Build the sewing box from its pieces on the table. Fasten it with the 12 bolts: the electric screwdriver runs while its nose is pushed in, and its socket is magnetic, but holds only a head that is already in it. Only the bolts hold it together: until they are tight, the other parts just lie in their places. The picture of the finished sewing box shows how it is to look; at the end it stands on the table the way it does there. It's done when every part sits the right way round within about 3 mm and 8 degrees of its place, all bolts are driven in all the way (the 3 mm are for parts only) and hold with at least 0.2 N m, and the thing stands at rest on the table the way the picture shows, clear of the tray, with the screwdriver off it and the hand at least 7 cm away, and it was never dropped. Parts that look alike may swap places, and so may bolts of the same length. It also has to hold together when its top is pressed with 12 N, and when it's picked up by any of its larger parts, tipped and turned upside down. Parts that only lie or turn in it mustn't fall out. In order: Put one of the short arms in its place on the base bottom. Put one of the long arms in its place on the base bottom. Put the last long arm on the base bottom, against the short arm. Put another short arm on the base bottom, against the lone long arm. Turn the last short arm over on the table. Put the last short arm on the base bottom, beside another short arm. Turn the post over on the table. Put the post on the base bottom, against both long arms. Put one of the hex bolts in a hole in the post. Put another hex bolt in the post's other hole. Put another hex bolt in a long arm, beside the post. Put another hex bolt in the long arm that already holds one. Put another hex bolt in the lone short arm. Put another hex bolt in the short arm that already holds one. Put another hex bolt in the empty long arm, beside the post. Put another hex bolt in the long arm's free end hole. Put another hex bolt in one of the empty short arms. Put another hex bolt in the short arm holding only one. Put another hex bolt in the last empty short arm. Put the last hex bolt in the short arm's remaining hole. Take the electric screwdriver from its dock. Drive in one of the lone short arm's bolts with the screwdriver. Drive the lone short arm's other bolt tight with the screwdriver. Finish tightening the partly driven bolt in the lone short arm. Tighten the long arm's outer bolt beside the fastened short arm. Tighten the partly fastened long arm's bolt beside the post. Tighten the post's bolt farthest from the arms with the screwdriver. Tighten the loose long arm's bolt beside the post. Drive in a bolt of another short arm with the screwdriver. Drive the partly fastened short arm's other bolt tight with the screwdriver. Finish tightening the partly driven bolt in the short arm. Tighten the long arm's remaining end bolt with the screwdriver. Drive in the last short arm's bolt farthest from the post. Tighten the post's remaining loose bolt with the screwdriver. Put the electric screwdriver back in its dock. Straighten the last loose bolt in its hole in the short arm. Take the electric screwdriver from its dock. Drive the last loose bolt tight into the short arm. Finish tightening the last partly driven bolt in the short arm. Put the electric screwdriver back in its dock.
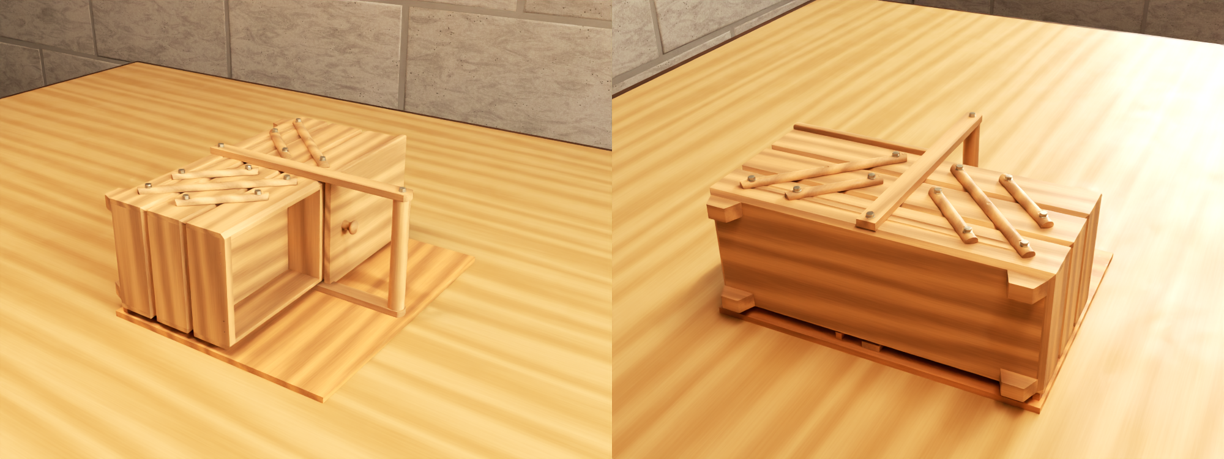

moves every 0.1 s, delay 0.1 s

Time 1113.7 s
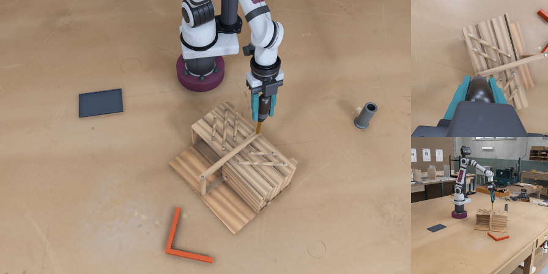C560 R539714388506598480405500468033

R500503500
R500491500
R502477501
R512481503
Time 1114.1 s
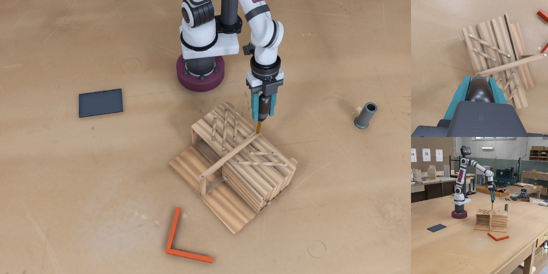C560 R539711388507598480405500468033

R524493506500499500500
R536500508500498500500
R547501511500497499500
R552502513500497498500
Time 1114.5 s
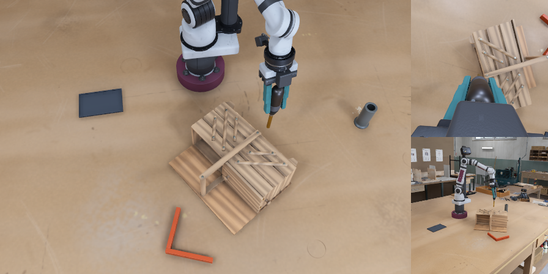C560 R551708391506598480406499467033

R553502513500497498500
R553502513500497499500
R553502514501497499500
R553502515501496498500
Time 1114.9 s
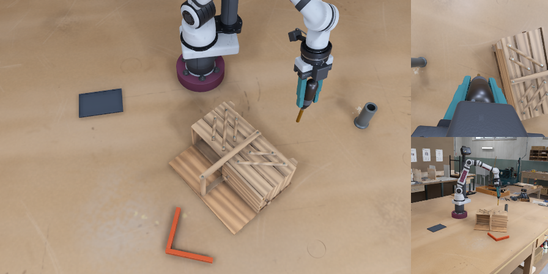C560 R574710397506598480407498463033

R552502516500496498500
R551502516500497498500
R551503516500497498500
R551503517500497499500
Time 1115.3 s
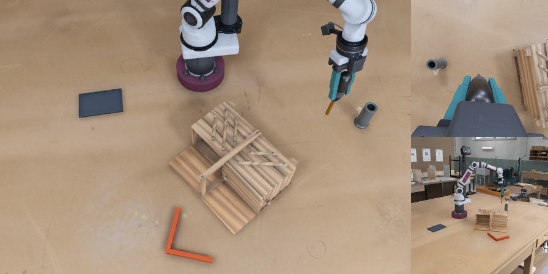C560 R596711404508598481409499459033

R551502517500497499500
R550502518500497498500
R550503518500497498500
R544506515500497498500
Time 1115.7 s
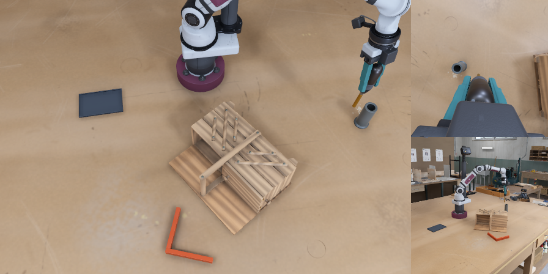C560 R617713412509598481411499455033

R534511512
R521515507
R510517502500499499500
R504512500
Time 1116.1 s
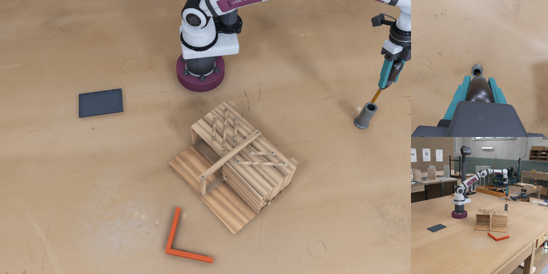C560 R630718416510598482412500453033

hold
hold
hold
hold
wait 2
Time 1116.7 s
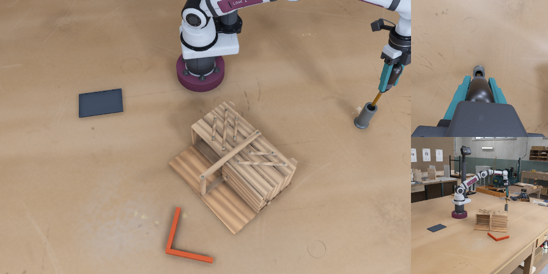C560 R630720416511598482412501453033

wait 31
R499500500
R499505500
R500511500
R500516500
R500520500
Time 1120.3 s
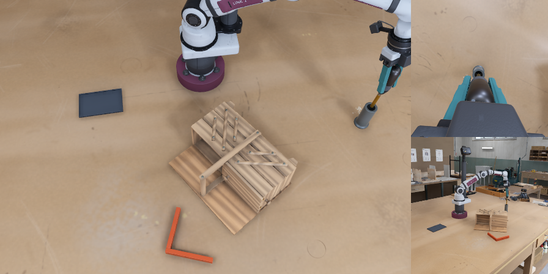C560 R630723416510598482412500453033

R500523500499499500500
R500526501
R500525501500500500500
R500523500
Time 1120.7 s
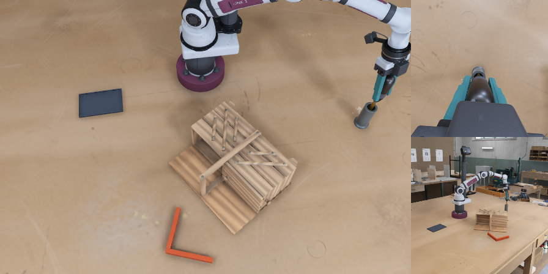C560 R630733416510598481412500452033

R500517500
R500512500
R500510500
R499509500
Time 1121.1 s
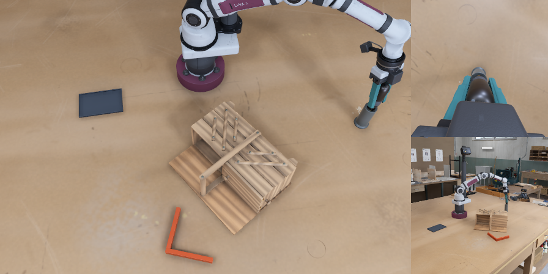C560 R630742416510598481412500452033

R499505500
hold
hold
hold
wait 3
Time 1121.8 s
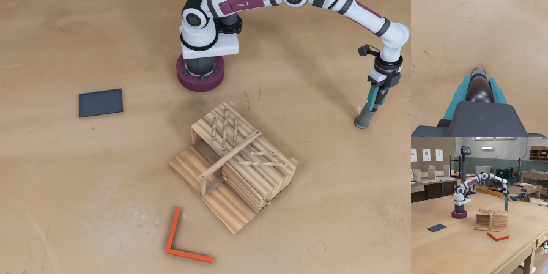C560 R630744416511598481412500452033

hold
hold
R499501500500500501527
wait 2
R500500500500500500500
hold
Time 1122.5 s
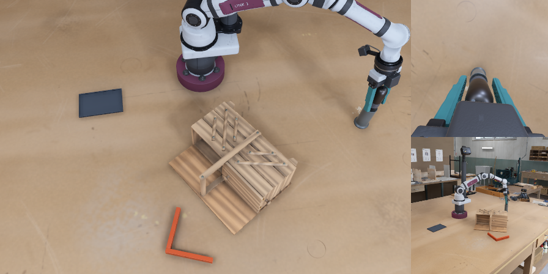C560 R630745416510598481412500452060

hold
R500499500
R499493501
R499485503
R498478504
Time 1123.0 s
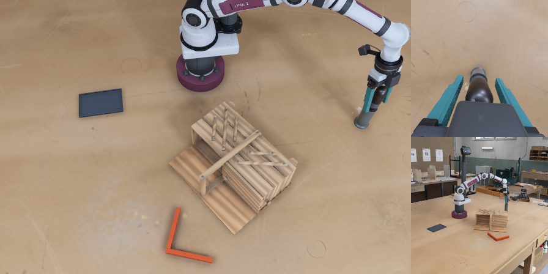C560 R630742416510598481412500452060

R497474505
R496472505
R497474505
R498481504
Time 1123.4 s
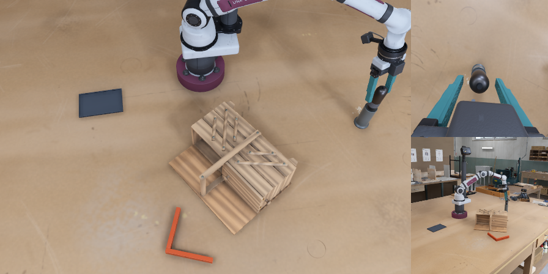C560 R628731418510598481412500452060

R498487502
R499493501
hold
hold
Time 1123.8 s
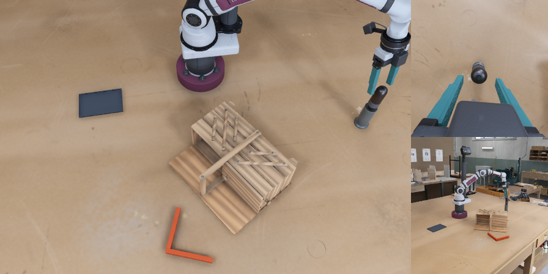C560 R628726419510598481412500452060

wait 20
R500500500500500500460
R494500497501503499460
R483501492502507498460
R472501486503511497460
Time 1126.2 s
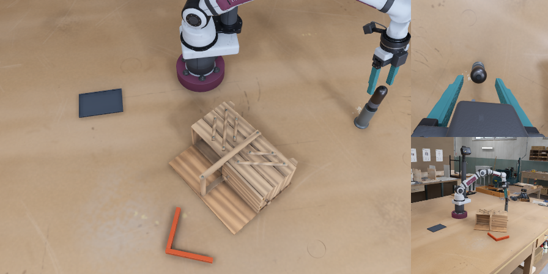C560 R627726419510598482411501454056

R462502481504515497471
R456505480505517497500
R454506480505518497500
R454504481505519497500
